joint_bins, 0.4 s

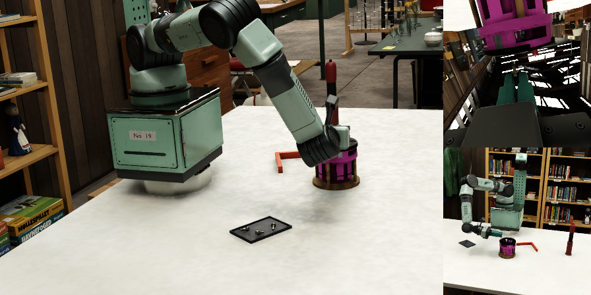R joints 36 72 24 96 48 73 26, 434 42 152, -10 99 -14, -99 -11 0, 8. Camera 847 -1475 603, -41 86 -29, 91 40 -8

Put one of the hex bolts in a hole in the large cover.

127 130 127 127 127 127 127 0
